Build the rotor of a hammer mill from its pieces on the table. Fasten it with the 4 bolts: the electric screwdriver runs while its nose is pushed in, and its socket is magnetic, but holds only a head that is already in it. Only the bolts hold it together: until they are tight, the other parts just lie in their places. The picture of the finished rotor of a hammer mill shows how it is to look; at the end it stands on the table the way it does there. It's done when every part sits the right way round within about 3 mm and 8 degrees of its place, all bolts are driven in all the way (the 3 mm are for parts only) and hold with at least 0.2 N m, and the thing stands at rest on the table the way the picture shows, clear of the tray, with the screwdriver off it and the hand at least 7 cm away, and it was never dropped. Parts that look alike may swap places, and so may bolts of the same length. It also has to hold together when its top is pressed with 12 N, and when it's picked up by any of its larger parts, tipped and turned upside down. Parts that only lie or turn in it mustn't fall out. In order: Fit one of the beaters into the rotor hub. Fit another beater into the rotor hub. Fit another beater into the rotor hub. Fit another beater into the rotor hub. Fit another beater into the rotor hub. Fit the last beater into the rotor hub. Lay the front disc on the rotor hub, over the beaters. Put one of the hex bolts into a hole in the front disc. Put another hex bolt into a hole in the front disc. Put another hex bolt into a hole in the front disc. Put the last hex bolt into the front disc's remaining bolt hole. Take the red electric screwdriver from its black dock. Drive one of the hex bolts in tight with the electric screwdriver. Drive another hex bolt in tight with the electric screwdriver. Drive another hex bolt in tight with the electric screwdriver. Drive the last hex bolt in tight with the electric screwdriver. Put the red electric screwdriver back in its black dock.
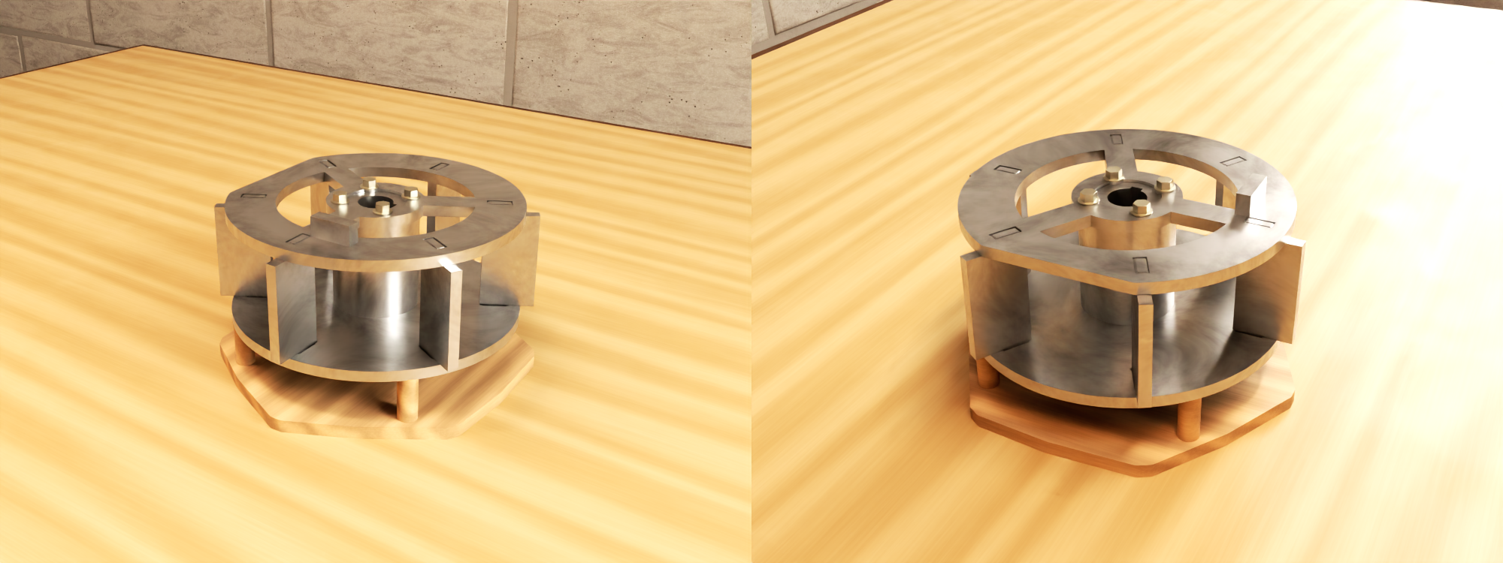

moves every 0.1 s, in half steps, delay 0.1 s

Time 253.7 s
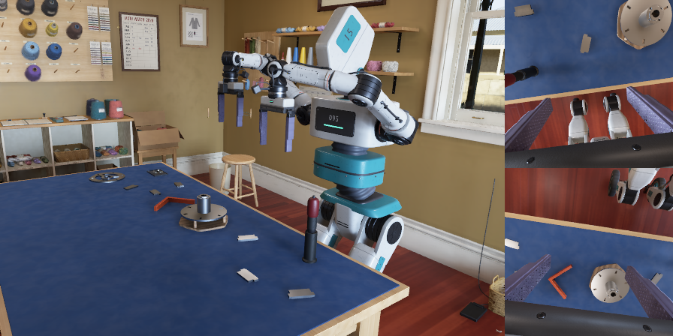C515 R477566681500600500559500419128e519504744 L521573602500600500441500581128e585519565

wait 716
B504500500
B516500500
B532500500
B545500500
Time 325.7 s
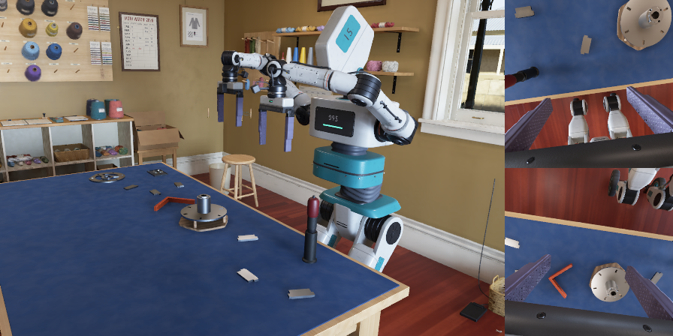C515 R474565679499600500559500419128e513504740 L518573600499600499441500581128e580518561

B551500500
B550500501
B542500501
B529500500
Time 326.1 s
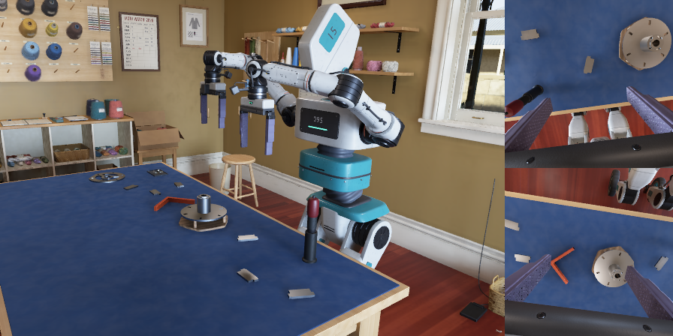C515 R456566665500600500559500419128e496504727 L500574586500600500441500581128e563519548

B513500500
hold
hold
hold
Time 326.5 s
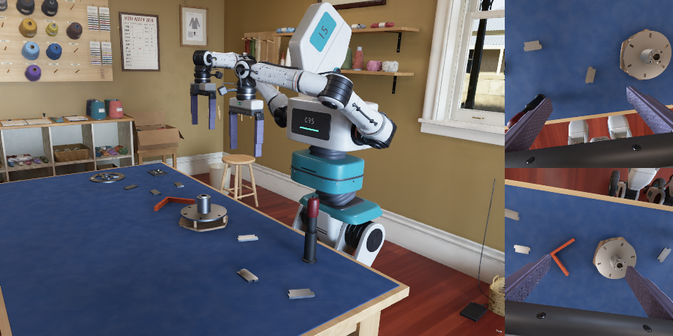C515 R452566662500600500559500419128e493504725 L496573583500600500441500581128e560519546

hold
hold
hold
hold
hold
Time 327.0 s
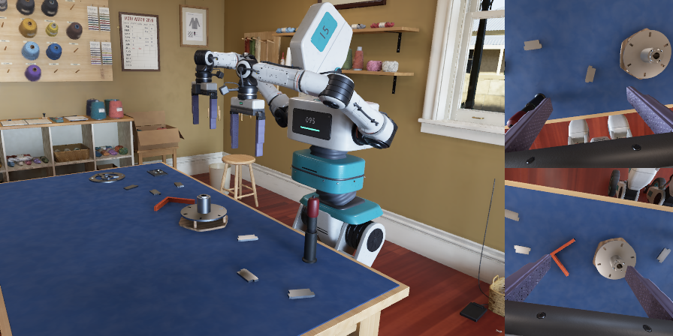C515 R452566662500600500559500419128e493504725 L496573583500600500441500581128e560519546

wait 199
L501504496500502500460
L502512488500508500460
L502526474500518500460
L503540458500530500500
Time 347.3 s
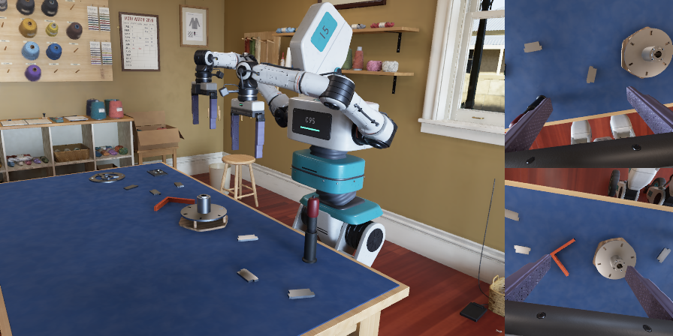C515 R452566662500600500559500419128e493504725 L496576580500600500447500585122e561521544

L504554444500538500460
L504564432500546500460
L505570426500550500476
L505574426500550500500e525542462
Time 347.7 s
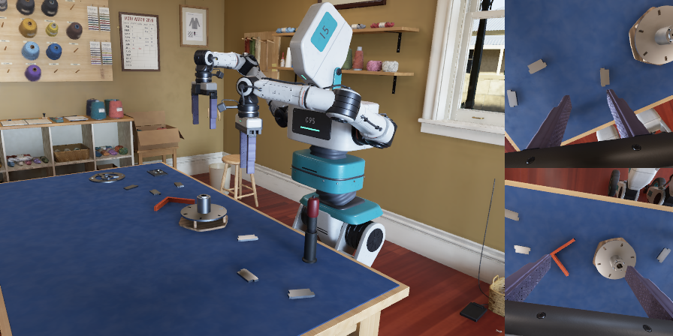C515 R452566662500600500559500419128e493504725 L497590566500600500478500598058e565531534

L504574428498550500500
L504574428498550500500
L504574428500552500500
L507572426500552502500
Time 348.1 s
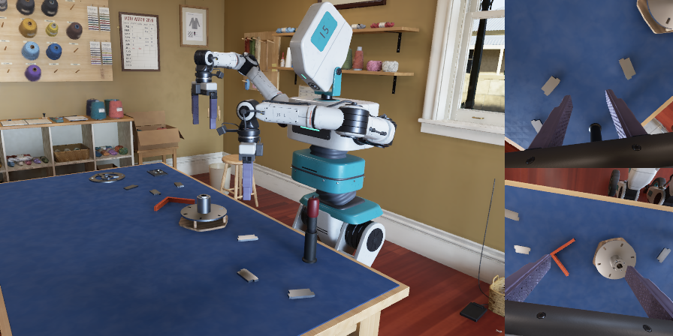C515 R452566662500600500559500419128e493504725 L499607550501600501517499599058e570541528

L509572424500550502500
L508572426498550500500e519534485
L508572426498552500500
L508570426500552500500
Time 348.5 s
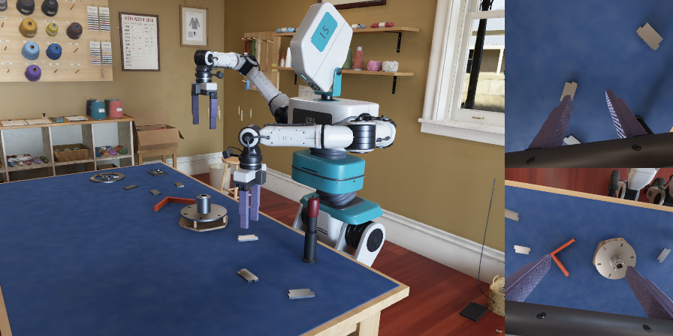C515 R452566662500600500559500419128e493504725 L501623533501600500554499584058e574549524

L508570428500548502500
L503572438500544502500
L500568451498534502500
L499560469498524502500e493524503
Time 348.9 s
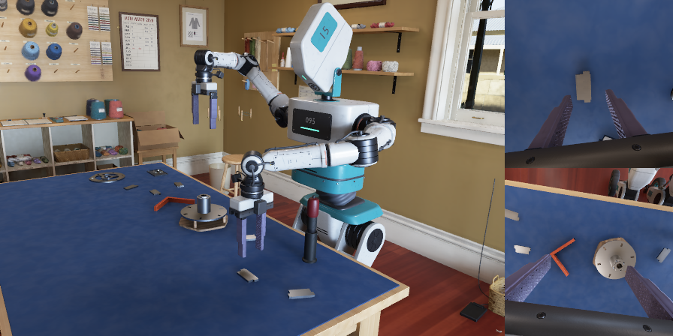C515 R452566662500600500559500419128e493504725 L502639520501600501578499563058e575558523

L500546486498514500500
L499530496
L498516500
hold
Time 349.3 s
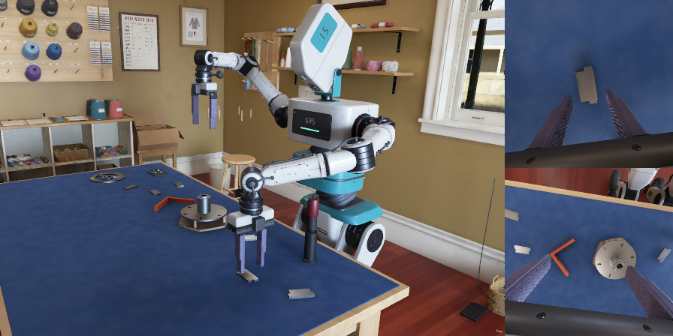C515 R452566662500600500559500419128e493504725 L502646518501600500582499558058e574561524

L500502502
L500500500
hold
hold
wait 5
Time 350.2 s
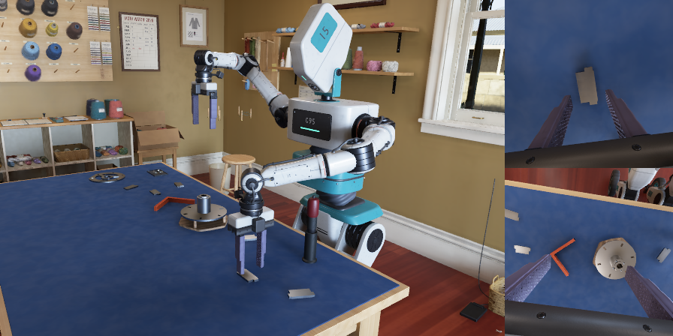C515 R452566662500600500559500419128e493504725 L502646518501600500581499558058e574561524

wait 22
L500504500
L500514500
L498524500
L498532500
L500530500502500502500
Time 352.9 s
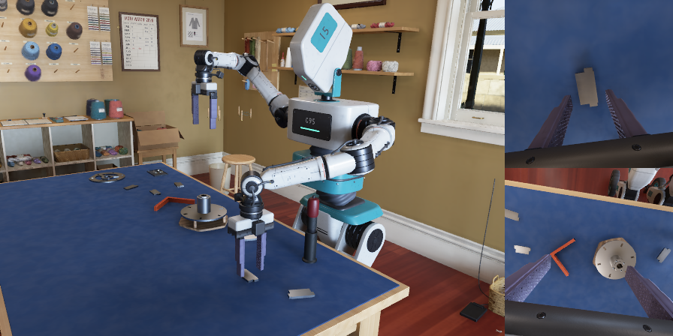C515 R452566662500600500559500419128e493504725 L501650518501600500581499558058e573564525

L500520500
L498510500
hold
hold
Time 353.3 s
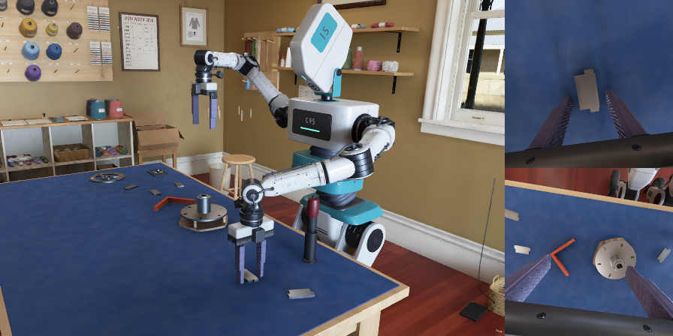C515 R452566662500600500559500419128e493504725 L501654518500600501581500558058e573566525

L500502500500500500460
L500502500500500500460
L500500500500500500460
L502502500500500500460
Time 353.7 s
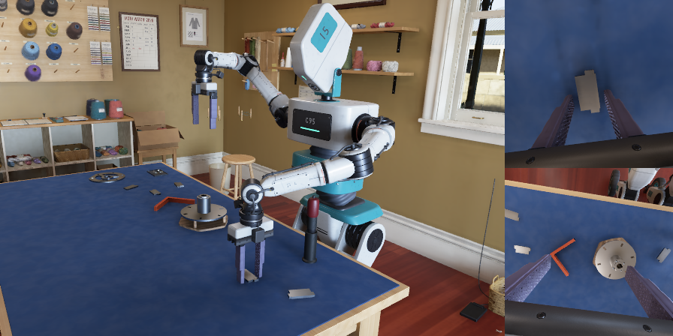C515 R452566662500600500559500419128e493504725 L501654518500600500581500558033e573566525

L502502500500500498467
hold
hold
hold
hold
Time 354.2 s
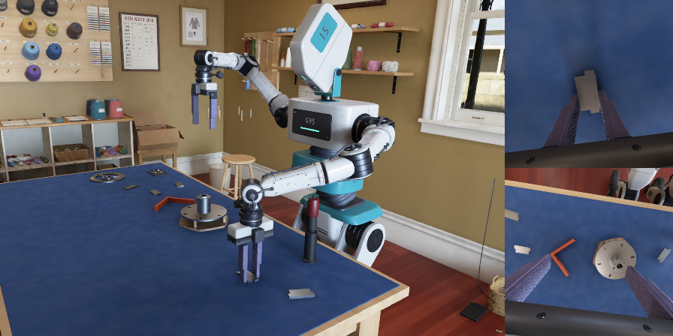C515 R452566662500600500559500419128e493504725 L501654518500600501581500558033e573566525

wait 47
R498500502498502500500
R495498503496506501500
R493496505491510503500
R493496507489512502500e508506524
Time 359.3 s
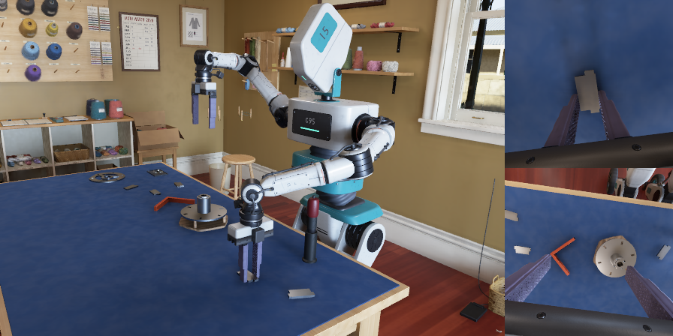C515 R451565663499600496555498417128e494506727 L501654518500600501581500558033e573566525

R490496509486516502500
R486496508482520501500
R486496508480524501500e514524537
R485494506475526502500
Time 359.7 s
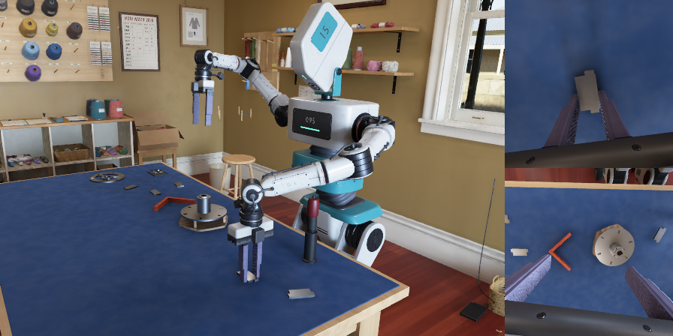C515 R448564665497599483542486410128e496509735 L501654518500600501581500558033e573565525

R486494502472528499500e515536545
R484496499470528497500
R483494493466528496500e511548544
R484494485463528494500
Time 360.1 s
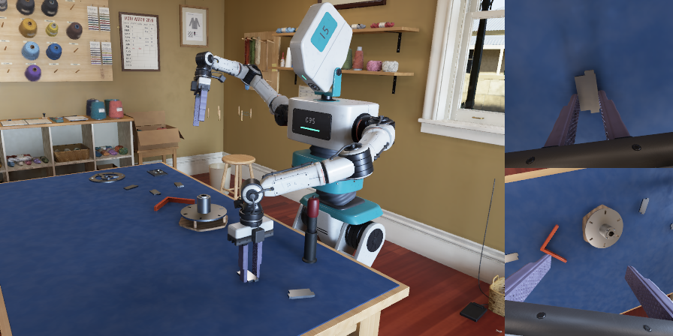C515 R445563665492592461522464409128e499519745 L501654518500600501581500558033e573565525

R488492478461528491500
R487490467459526489500e499568530
R491486456458522487500
R497480445456520482500e484574513
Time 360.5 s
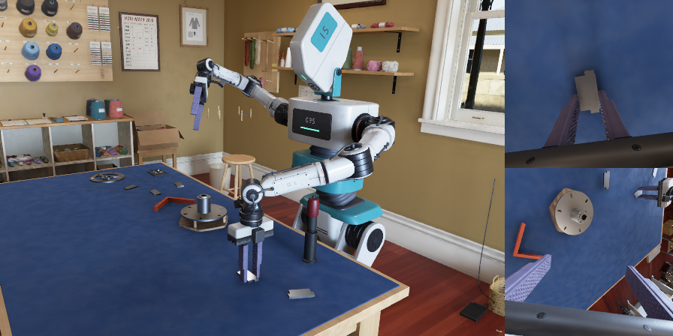C515 R442560657490576436500436423128e498534752 L501654518500600501581500558033e573566525

R501474435455516480500e475576504
R507474426457512476500e469576493
R512482417463512467500
R519504410471514455500e453570468
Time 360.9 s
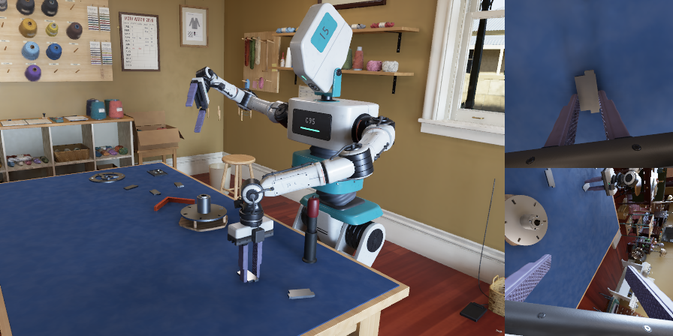C515 R444555641494554416478417448128e490552750 L501654518500600501581500558033e573566525

R523526402481516444500e452550459
R534540398492514442500e448542449 L500502498
R544548398500512443500e449538443
R552544399505510446500e450528437
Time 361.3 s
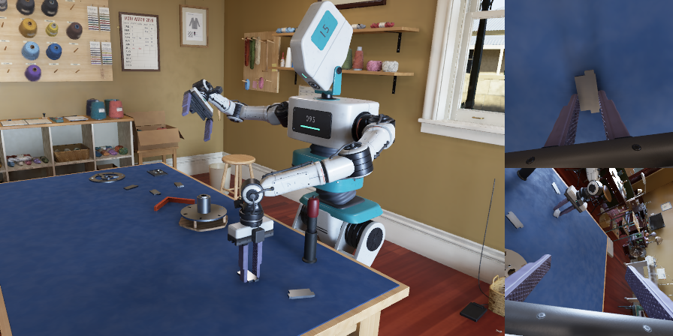C515 R452563620507547412439432459128e479563739 L501654518500600501581500558033e573565525

R562540399508508451500e453514433
R571538405511506457500e457504432
R576534412515506462500e461496430
R579534420518506467500e465488429
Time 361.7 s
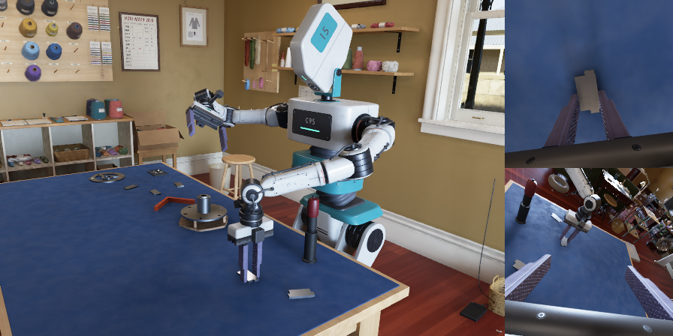C515 R467571598520551416419461457128e469564723 L501654518500600501582499558033e573566525

R579534428519506471500e471482432
R576534438518506477500e475476435
R570534449519506481500e480474440 Le500500498
R562532458519508485500e485472443
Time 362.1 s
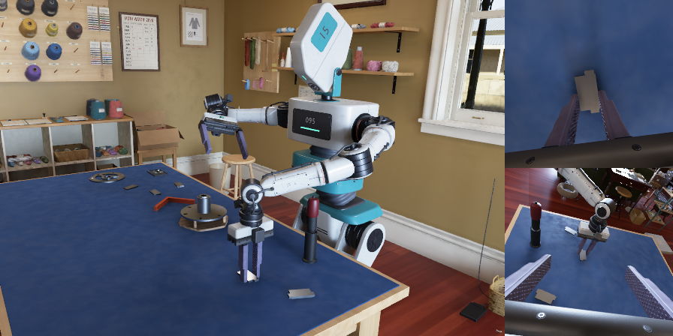C515 R484579584527558423412483456128e463560708 L501654518500600501582500558033e573565525

R557528465518508487500e488468449 Le498498502
R551532474516506491500e492470454
R542530481515506492500 Le502504498
R535524486513506494500e497472467
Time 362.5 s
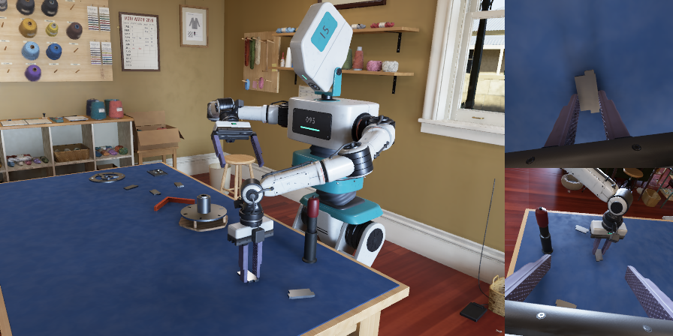C515 R496585578528566430409496460128e462554697 L501654518500600500581499558033e572564525

R528522491511506498500
R520514491508506499500e499474480
R515516494
R507508497504502499500
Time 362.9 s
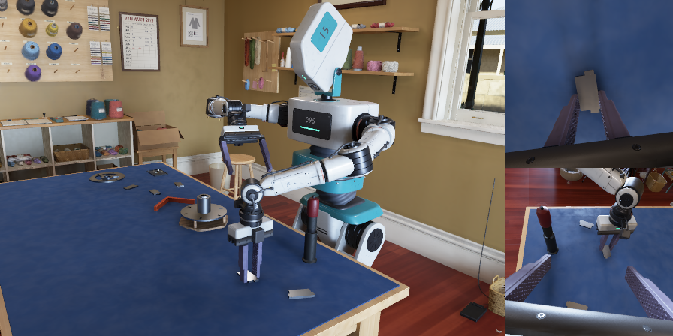C515 R501589576526570433407499463128e462549692 L501654518500600500581500558033e572564525

R504504499
hold
hold
hold
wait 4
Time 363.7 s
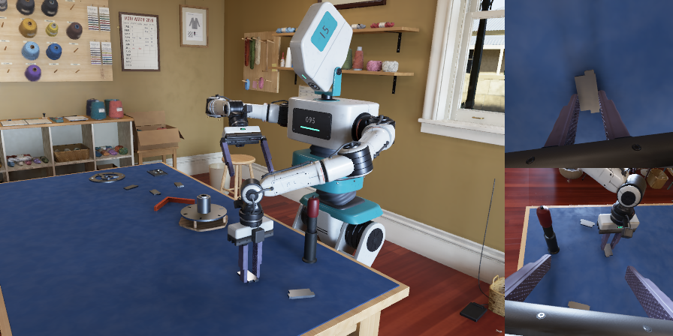C515 R501590576526571434407501464128e462549691 L501654518500600500581500558033e572564525

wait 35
R500502500500500500460
R503504496500500500460 L500496502
R506510491500500500460 L500490500
R512520480500500500460e500500478 L500474502502500502500
R521532469500500500460 L503460507506500503500
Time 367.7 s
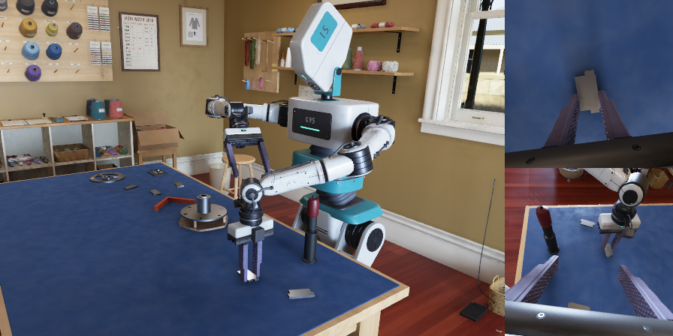C515 R503592573526571434407501464085e461549689 L502652518500600501582500558033e573563524

R532542457500500500474 L511448520513504506500
R535550447 L521442534523508510500
R537548448 L530438548534512514500
R534542453498500502500 L539438559546516518500
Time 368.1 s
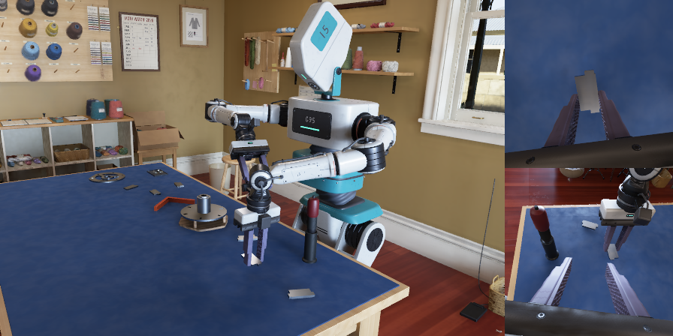C515 R510602563526571434407501464059e463553676 L506639525493598517585497553033e584560519

R526532464 L543438568551518523500
R518520479e506504475 L544438573552516527500
R508510491 L541442568548514526500
L537450557541514523500
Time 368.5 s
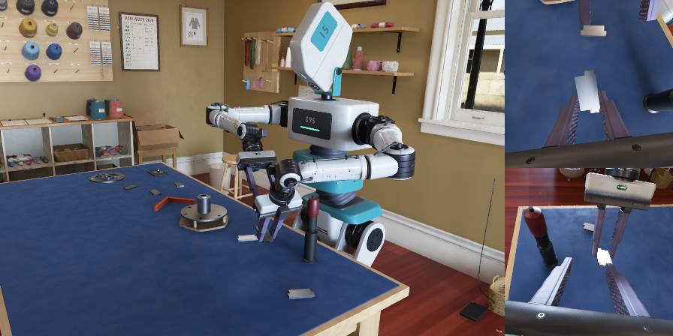C515 R515608557526570434407500463059e464555669 L514628538481585549590496542033e599562516

L527462543531510518500
L516474527520506512500
L508484515511504506500
L503494507
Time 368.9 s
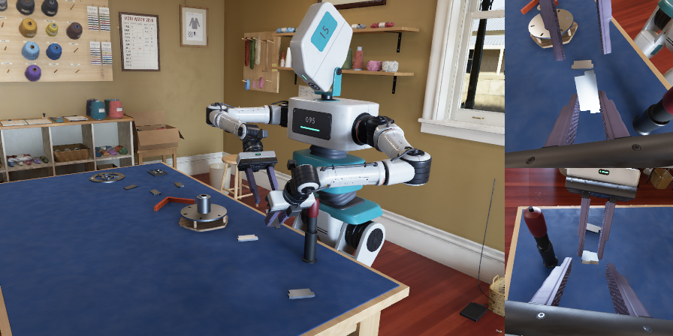C515 R515608557526570434407500464059e464555669 L519620547475571566593500536033e610566515

hold
hold
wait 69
R501504496
R503508492502500500500
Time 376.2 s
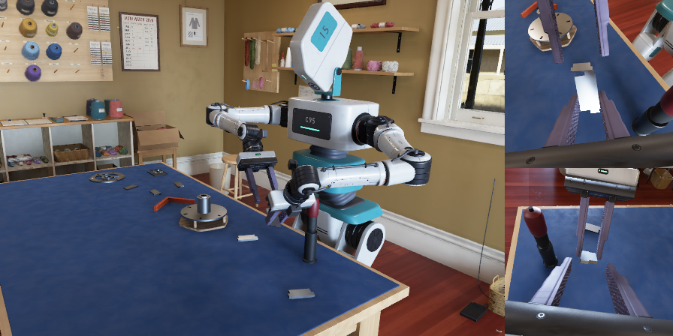C515 R515608557526570434407500464059e464555669 L519620547475570566593500536033e610566515

R508516487504500501500
R510522479506500501500
R511526473506500501500
R511526473504500501500
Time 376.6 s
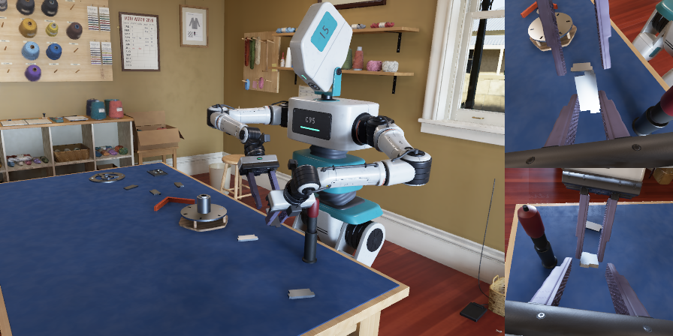C515 R517612553526573437407501463059e466556662 L519620547475571566593500536033e610566515

R507520481504500503500
R504512489
R501506494
R500502498
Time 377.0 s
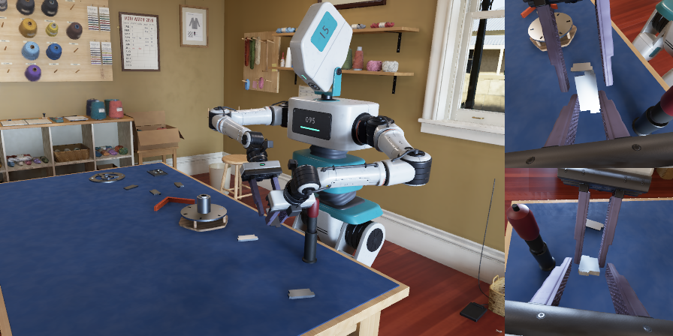C515 R518616550525574438407501463059e468557658 L519620547475570566593500536033e610566516

hold
R500498500500500500460
R500500500500500500460
R500500500500500500460
hold
R500500500500500500460
R500500500500500500490
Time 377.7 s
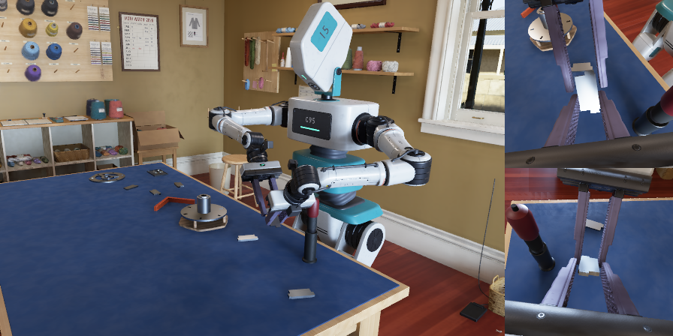C515 R518616549525574438407501464033e468557658 L519620547475570566594500535033e610566516

R500500500500500500490 L500500500500498500530
R500500500500500500490
L500500500500500500500
hold
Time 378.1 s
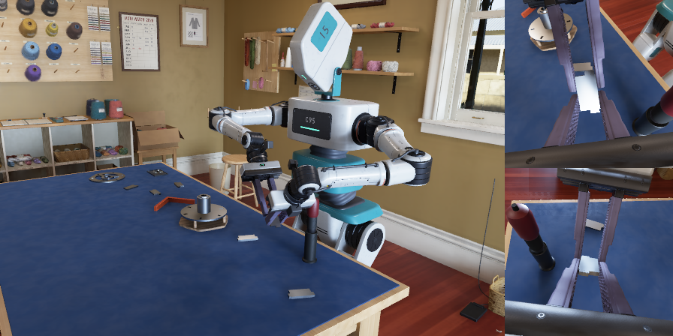C515 R518616549525574438407500463033e468557658 L519620547475570566593500536033e610566515

hold
hold
hold
hold
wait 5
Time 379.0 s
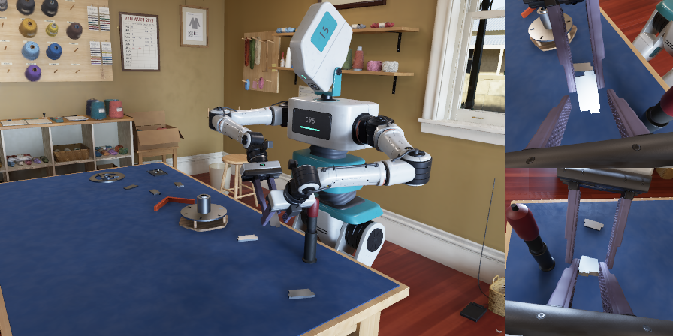C515 R518616549525574438407500463033e468557658 L519620547475570566593500536063e610566516

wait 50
L500498498
L503490492
R497498504500500502500 L507480483
R490498512501498506500 L512466467
R476498522504492513500 L518452454e509476497
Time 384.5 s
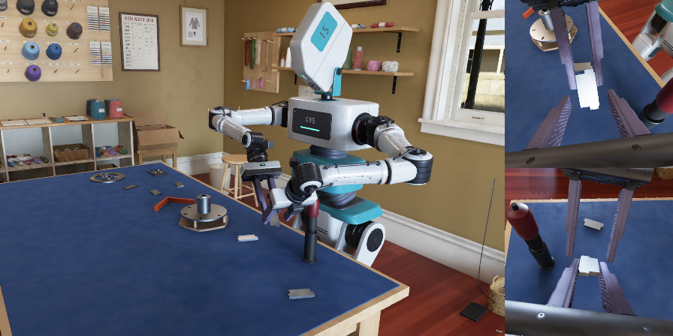C515 R517616551523575438407499463033e468557659 L521616543475570566593500536063e611565515

R457496537508484524500 L519446450
R438496554511478532500 L518450456
R426494566514472539500 L513464470
R419494573517468543500e491452541 L507480483
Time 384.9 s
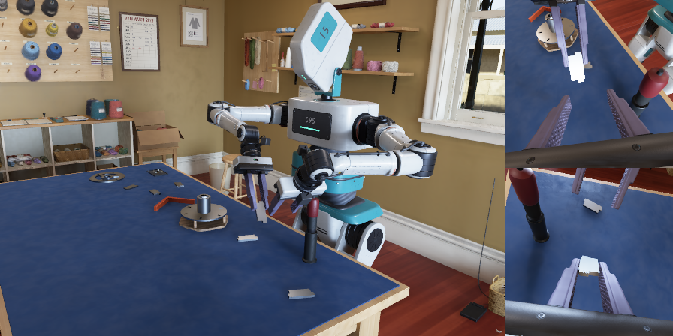C515 R504615562514584447417481448033e465550666 L525605533475570566593500536063e612560515

R416494575519464544500 L501492492
R414494577521464542500
R414494577522464538500
R416494575524464539500
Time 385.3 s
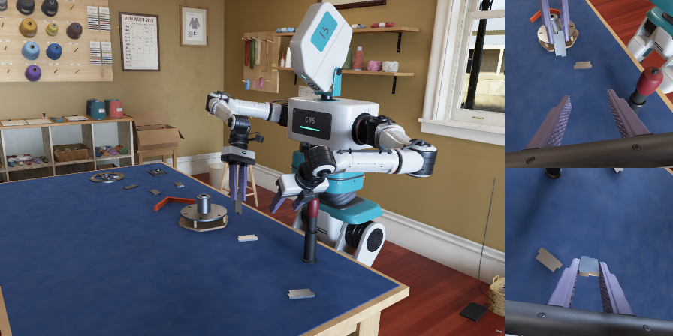C515 R485613578498592461443467424033e464542676 L525604532475570566593500536063e612560515

R418494577526464537500e503468531
R420494578528464535500
R420492576529464531500
R425494570528466529500
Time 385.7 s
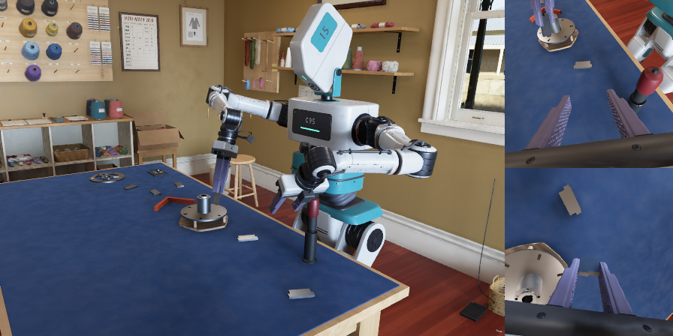C515 R467612595482596478476473407033e464536683 L525604532475570566593500536063e612560515

R440508557525472522500
R458528542519480517500
R474548522510490510500e496510499
R488560510503496505500
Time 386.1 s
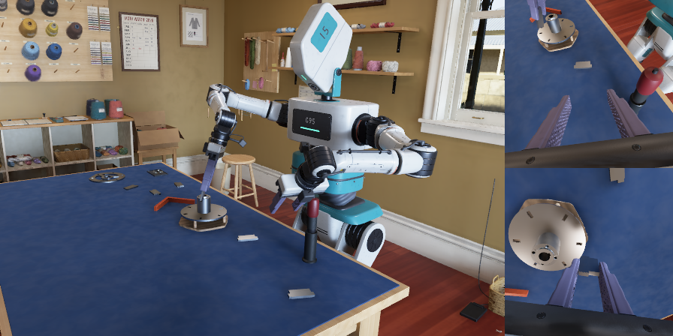C515 R457618604472595487494485401033e464537686 L525604532475570566593500536063e612560515

R495560503
R500552500
R500534498500500500500
R500520498
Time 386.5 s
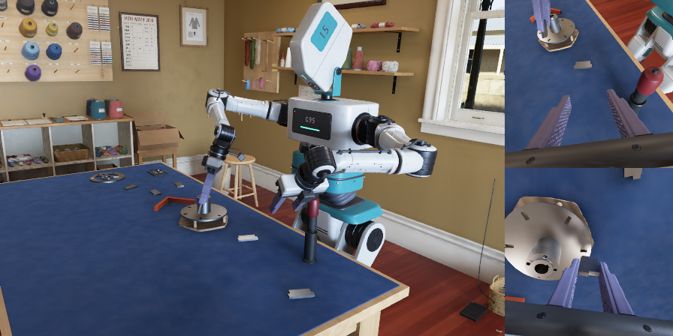C515 R457629605471595487495485401033e463542684 L525604532475570566593500536063e612560515

hold
hold
hold
hold
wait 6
